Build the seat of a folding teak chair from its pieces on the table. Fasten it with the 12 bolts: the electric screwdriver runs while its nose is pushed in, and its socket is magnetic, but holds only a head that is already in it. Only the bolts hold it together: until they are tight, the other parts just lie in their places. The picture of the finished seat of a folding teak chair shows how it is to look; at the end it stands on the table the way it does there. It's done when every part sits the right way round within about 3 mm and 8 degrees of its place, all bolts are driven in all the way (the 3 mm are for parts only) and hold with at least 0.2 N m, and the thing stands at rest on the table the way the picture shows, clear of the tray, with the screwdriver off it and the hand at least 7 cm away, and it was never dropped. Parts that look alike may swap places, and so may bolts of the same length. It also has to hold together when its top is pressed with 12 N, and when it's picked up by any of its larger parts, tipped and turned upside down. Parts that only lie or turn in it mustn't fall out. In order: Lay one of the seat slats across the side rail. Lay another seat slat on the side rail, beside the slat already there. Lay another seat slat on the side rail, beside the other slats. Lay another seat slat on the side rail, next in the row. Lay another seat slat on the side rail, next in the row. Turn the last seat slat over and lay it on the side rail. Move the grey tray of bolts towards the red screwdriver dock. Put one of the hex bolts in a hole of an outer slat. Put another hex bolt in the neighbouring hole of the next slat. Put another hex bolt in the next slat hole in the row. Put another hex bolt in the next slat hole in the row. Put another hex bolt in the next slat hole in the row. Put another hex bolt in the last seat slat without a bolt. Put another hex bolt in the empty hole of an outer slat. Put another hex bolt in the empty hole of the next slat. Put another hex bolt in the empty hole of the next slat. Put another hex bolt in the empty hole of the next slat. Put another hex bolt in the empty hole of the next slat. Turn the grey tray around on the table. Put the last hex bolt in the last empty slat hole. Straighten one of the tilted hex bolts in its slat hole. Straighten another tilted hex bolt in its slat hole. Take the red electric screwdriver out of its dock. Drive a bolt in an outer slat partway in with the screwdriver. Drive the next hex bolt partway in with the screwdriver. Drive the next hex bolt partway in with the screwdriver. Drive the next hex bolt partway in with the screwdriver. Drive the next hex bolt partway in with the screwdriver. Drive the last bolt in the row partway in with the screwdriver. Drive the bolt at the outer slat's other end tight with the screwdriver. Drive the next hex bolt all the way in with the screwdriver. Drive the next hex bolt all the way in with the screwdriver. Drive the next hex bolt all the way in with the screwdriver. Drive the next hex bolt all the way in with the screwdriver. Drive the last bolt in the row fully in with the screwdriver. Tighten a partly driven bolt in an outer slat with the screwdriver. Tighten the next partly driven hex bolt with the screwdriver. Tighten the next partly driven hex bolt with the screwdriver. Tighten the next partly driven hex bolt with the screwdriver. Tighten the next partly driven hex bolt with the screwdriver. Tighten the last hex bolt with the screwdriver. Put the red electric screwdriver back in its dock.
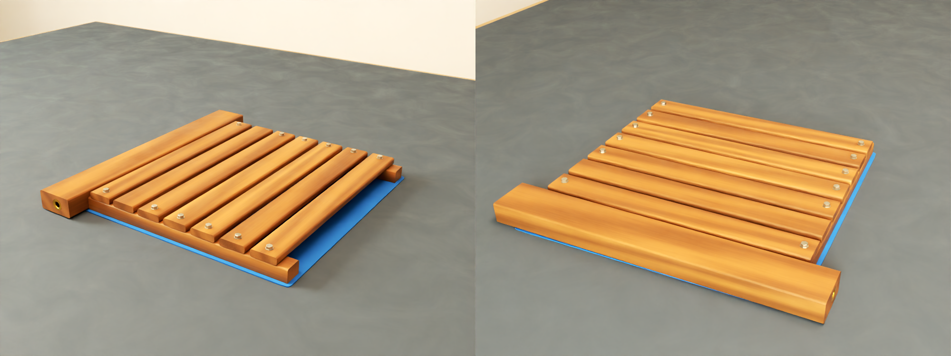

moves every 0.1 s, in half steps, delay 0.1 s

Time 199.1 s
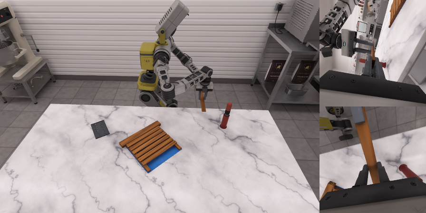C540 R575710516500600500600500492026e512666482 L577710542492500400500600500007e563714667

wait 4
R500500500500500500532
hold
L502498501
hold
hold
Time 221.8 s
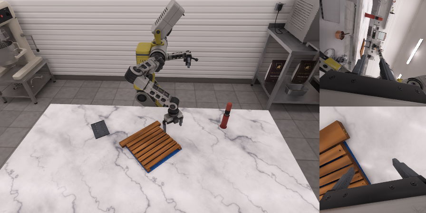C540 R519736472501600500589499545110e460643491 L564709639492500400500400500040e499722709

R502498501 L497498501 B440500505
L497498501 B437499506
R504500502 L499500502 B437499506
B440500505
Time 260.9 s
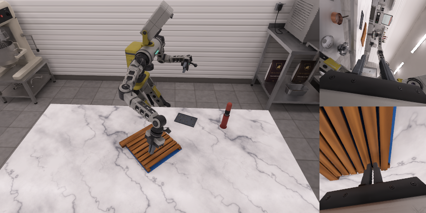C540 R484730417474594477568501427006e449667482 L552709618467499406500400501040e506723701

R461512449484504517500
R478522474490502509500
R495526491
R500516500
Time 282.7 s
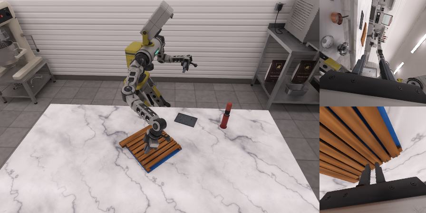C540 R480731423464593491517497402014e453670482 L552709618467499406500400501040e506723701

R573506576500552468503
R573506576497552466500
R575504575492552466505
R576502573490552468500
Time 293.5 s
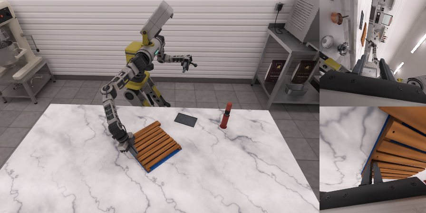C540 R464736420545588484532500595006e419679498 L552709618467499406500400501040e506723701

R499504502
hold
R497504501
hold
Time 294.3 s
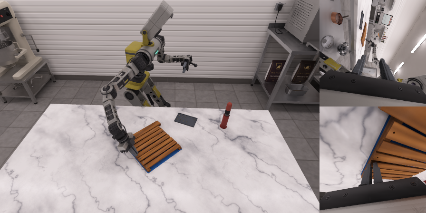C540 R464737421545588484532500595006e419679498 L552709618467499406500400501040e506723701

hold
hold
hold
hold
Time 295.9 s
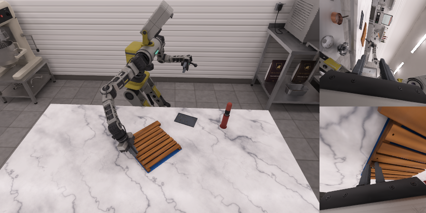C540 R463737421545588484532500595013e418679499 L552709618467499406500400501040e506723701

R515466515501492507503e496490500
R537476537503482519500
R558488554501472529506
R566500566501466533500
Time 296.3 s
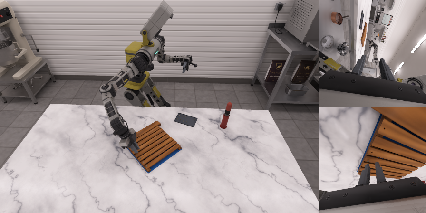C540 R467731425540591488526501597016e417677498 L552709618467499406500400501040e506723701

R569506570503466534506e528474475
R569506568504466536500
R570504566501464535500
R569506563498464536500
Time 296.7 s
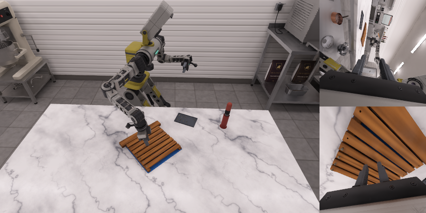C540 R482731440517599497499503600026e423670493 L552709618467499406500400501040e506723701

R567504563496466535500
R569502563492466534500
R571500564489466532500
R572500562486466533500
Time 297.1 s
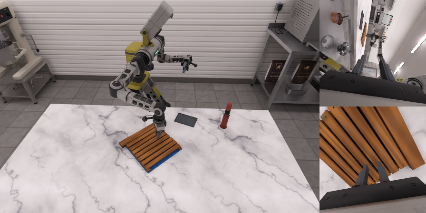C540 R498732454491599494472503596026e438663485 L552709618467499406500400501040e506723701

R571500560486466533500e612472481
R571500560485464531500
R571500560481464529500e624476504
R571500560480466528500
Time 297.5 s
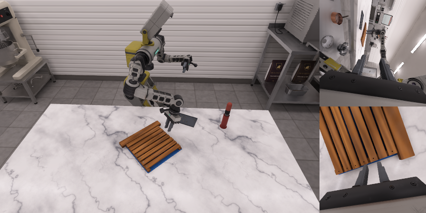C540 R514732468470593478447503585026e462658481 L552709618467499406500400501040e506722701

R574496557477466525500
R574500557475466524500
R577500556475466524500
R578498556473466523500
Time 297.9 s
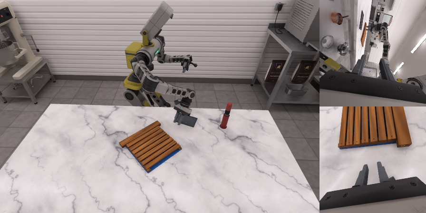C540 R530732480461579453426503567026e490655487 L552709618467499406500400501040e507723701

R569502553476468520500
R556510543481474514500
R537520526488484508500
R517528511494492504500
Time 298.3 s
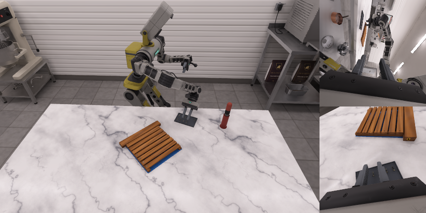C540 R545733491463563431412501548026e512658500 L552709618467499406500400501040e507723701

R506526502
hold
hold
hold
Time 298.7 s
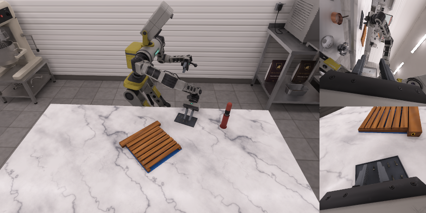C540 R547738493464560428410500545026e516662503 L552709618467499406500400501040e507723701

hold
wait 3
R499504497500502500491
R497510497500506500500
R497512497502508501495
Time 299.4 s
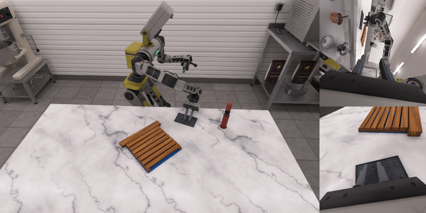C540 R547738493464560429411500545017e516662503 L552709618467499406500400501040e507723701

R499512497502506501500
R501512498500504500500
R501512498
R500508500
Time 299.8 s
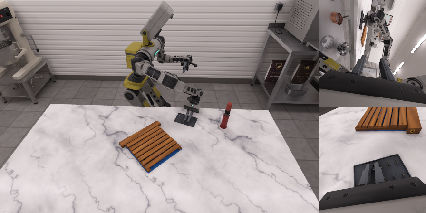C540 R547741492461561431413500549012e516665504 L552709618467499406500400501040e507723701

hold
hold
R501502498500500500488
hold
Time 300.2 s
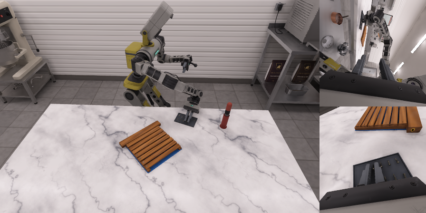C540 R547742492461560431413500549012e516665504 L552709618467499406500400501040e507723701

R500502500
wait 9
R500500500
R497486501
R496468500
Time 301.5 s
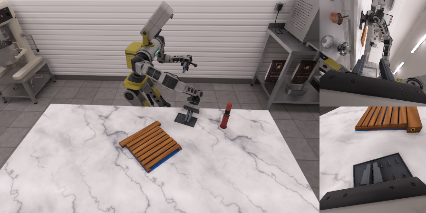C540 R547741492461560431413500549006e517665504 L552709618467499406500400501040e507723701

R484454491506506496500
R465452479510514491500
R444470464518524484500e425464441
R427492452524530480500
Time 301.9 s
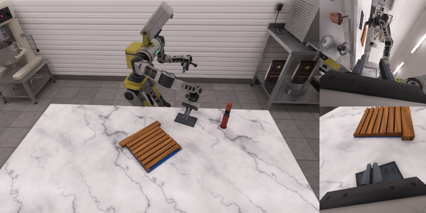C540 R541732489460566437417502555006e510659498 L552709618467499406500400501040e507723701

R417502448527534477500
R417504450528536475500
R419502449524534473500
R420500447522534474500
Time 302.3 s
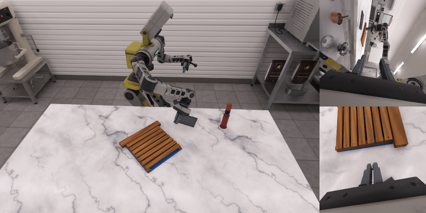C540 R523732478461584463434502575006e485655485 L552709618467499406500400501040e506723701

R423502446520534472500
R423504446519534471500
R423504446515534469500
R425500445514534467500
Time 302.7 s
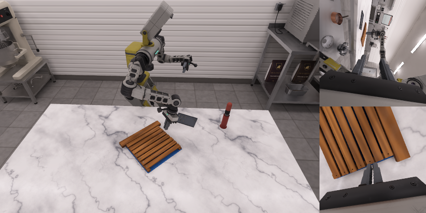C540 R506732466475596486457502590006e455659481 L552709618467499406500400501040e506723701

R427498441512534466500
R425498441509534467500
R425498441506534466500e414538545
R426498439504534465500
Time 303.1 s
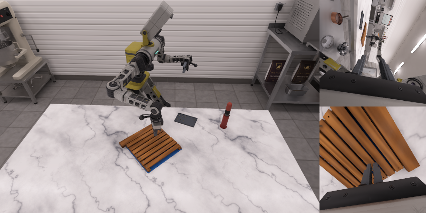C540 R490732453499600497482502598006e430666488 L552709618467499406500400501040e506723701

R426498439502534464500
R426494439499534465500e449538546
R426492439497534464500
R428494438496534464500
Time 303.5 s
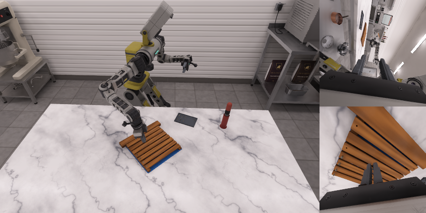C540 R473731440526597495509502600006e416674499 L552709618467499406500400501040e506723701

R435498443495532470500e483530525
R445504451497526475500
R467516469498516484500
R486528488
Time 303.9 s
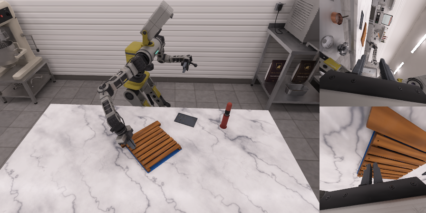C540 R460731428544588486531500595006e412681504 L552709618467499406500400501040e506723701

R496520498498502499500
hold
R502500501
hold
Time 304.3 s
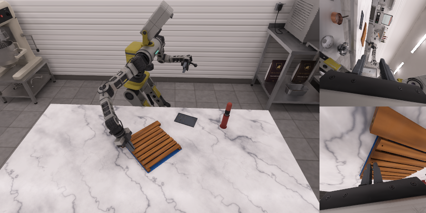C540 R459734428545588484533501595006e412683505 L552709618467499406500400501040e506723701

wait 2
R498502499
R496510500
R496514500
R500510500
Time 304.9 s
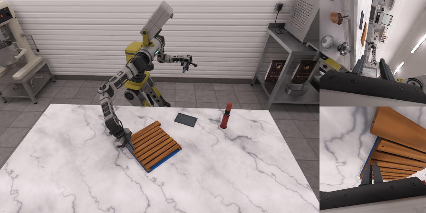C540 R458735428545588484532501595006e412683505 L552709618467499406500400501040e506723701

R505506498
hold
hold
R498500499
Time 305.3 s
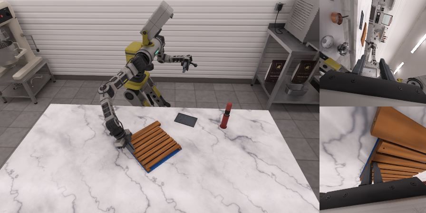C540 R459737427545588484532501595006e413683505 L552709618467499406500400501040e506723701

R497502501
hold
hold
hold
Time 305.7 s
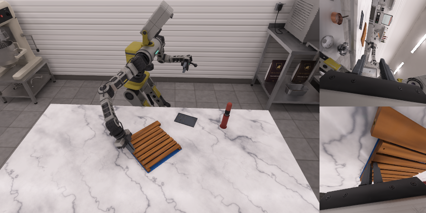C540 R459737427545588484532501595006e412683505 L552709618467499406500400501040e506723701

hold
hold
hold
hold
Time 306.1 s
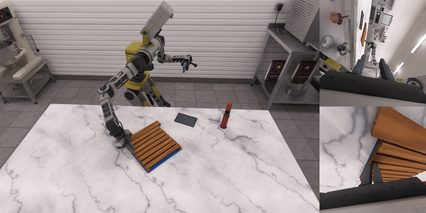C540 R458737427545588484532501595006e412683505 L552709618467499406500400501040e506723701

hold
hold
hold
hold
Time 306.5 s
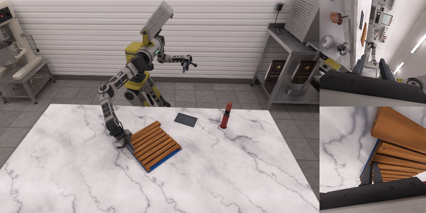C540 R458737427545588484532501595006e412683505 L552709618467499406500400501040e506723701

hold
R500500500500500500514
R500500500500500500507
hold
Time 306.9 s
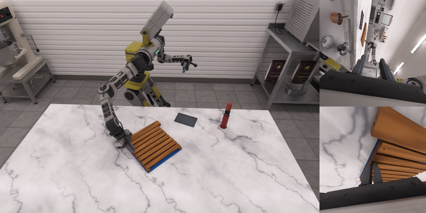C540 R458737427545588484532501595013e412683505 L552709618467499406500400501040e506723701

hold
R500492500500500500503
R502474501500498500500e500496500
R512466514501492507500
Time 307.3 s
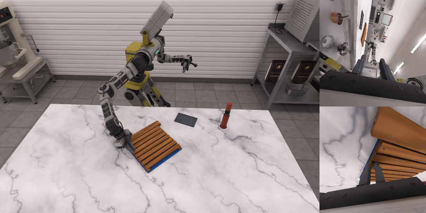C540 R458737427545588484532501595016e412683505 L552709618467499406500400501040e506723701

R532472533503484519500
R551482549502474527504
R564496559502468531500e514474478
R568506565505466535506
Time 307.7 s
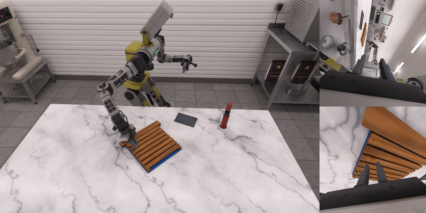C540 R465731434536593490521503598020e412678504 L552709618467499406500400501040e506722701

R568508565504464536500
R566506564501464535500e543470459
R565504562499464534500
R566502560496466535500
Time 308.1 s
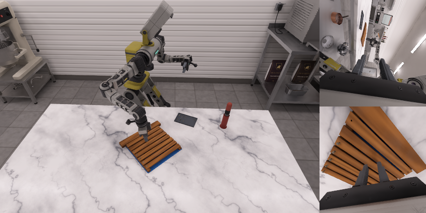C540 R480732448511599498493503600026e419671496 L552709618467499406500400501040e506723701

R569502559492466536500
R571502558488464534500
R571502558489464532500
R572502556487466531500
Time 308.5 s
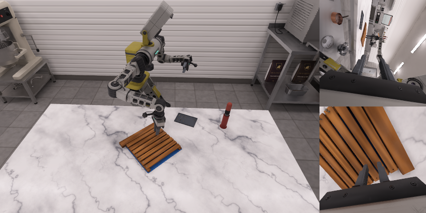C540 R495733461485598491466503594026e436664486 L552709618467499406500400501040e506723701

R574500557485466531500e626468479
R574498557481466529500
R575498555478466528500e637476505
R575500553478464528500
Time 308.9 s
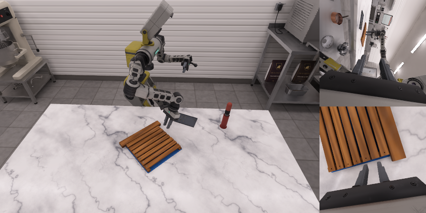C540 R512733474467590473442503581026e463658481 L552709618467499406500400501040e506722701

R578496552475464524500
R577498554474466522500
R577500556473466523500
R570506551476468520500
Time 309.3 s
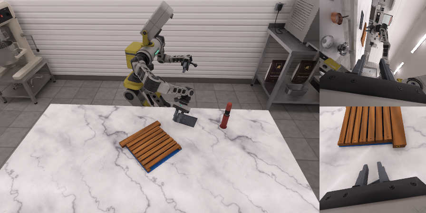C540 R528732485461575447422503562026e493656488 L552709618467499406500400501040e507723701

R557514541482474516500
R537520526487484510500
R517526511494492504500
R504526502
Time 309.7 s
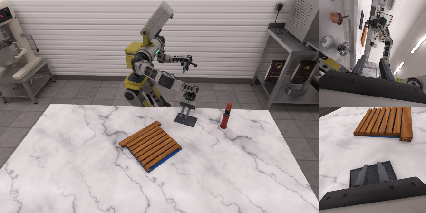C540 R541735494464561430411500546026e512661500 L552709618467499406500400501040e506723701

R500514500
hold
hold
hold
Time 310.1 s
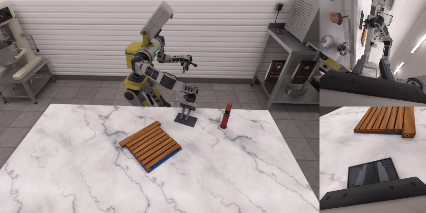C540 R541738495464561429411500545026e513663501 L552709618467499406500400501040e506723701

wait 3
R500500500500500500491
R500504500500504500500
R501508498500508500490
R501510498
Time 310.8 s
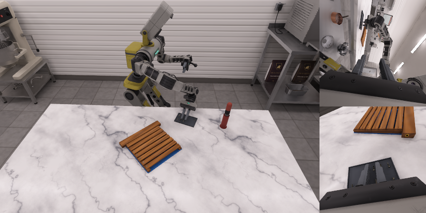C540 R541739495463561429411500546017e513663501 L552709618467499406500400501040e506723701

R500510500500504500500
R500512500
R500510500
R500506500
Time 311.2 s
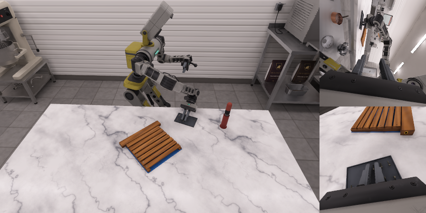C540 R541741495461561431413500549012e514665502 L552709618467499406500400501040e506723701

hold
hold
R500502500500500500488
hold
hold
